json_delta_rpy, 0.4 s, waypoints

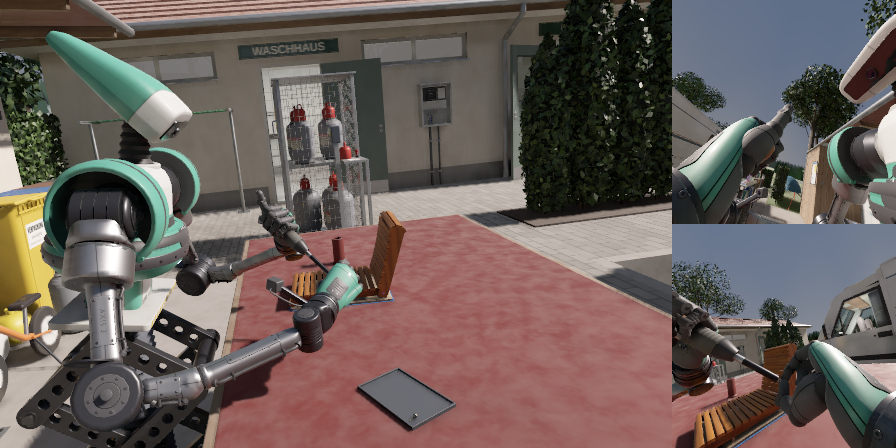R 460 -62 133, 4 95 -30, 75 17 64, 0, tips 18 41 106, 19 53 108, 7 45 62, -10 43 56, -22 42 51. L 301 -26 261, -62 -78 6, -49 33 -81, 0, tips 67 -94 79, 22 -45 79, 5 -41 77, -11 -38 75, -29 -44 76. Base. Camera 358 -1040 481, 12 97 -22, 99 -14 -9

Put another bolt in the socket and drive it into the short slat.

{"right": {"position": {"x": -0.9, "y": 0.3, "z": -1.1}, "rotation": {"roll": 0.2, "pitch": 1.4, "yaw": -0.5}, "thumb": {"thumb_x": 3.1, "thumb_y": 16.5, "thumb_z": -11.5}, "index": {"index_x": 4.0, "index_y": -15.7, "index_z": -11.5}, "middle": {"middle_x": -0.1, "middle_y": -0.2, "middle_z": 0.7}, "ring": {"ring_x": -0.1, "ring_y": 0.2, "ring_z": -0.4}, "little": {"little_x": 0.6, "little_y": -0.8, "little_z": 0.0}}, "left": {"position": {"x": -0.2, "y": -0.3, "z": 0.0}, "rotation": {"roll": 0.0, "pitch": 0.2, "yaw": -0.3}, "thumb": {"thumb_x": -1.6, "thumb_y": -1.0, "thumb_z": -0.4}, "index": {"index_x": 0.3, "index_y": -0.5, "index_z": -4.2}, "middle": {"middle_x": 0.2, "middle_y": -0.7, "middle_z": -4.4}, "ring": {"ring_x": -0.1, "ring_y": -1.0, "ring_z": -3.3}, "little": {"little_x": 0.0, "little_y": 0.6, "little_z": -1.7}}, "base": {"forward": 0.0, "left": -0.1, "turn_left": 0.0}}
